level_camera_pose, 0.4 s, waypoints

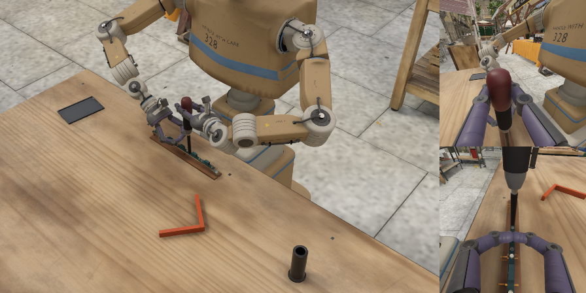R -144 1122 1269, 64 50 -58, -67 0 -74, 0, tips 0 -6 130, 0 5 130. L -105 962 1264, -46 14 88, 89 -1 46, 12, tips 0 -8 150, 0 -37 157. Base. Camera 1178, -1 67 74, 100 1 0
R464781567564550442433500426000t500500500i500500500 L474741566454514588589499546012t500500500i500500500 B500500500

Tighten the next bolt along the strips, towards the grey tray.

R464781567564550442433499426000t500501499i500496498 L474742566455514588589498546000t507450458i493562483
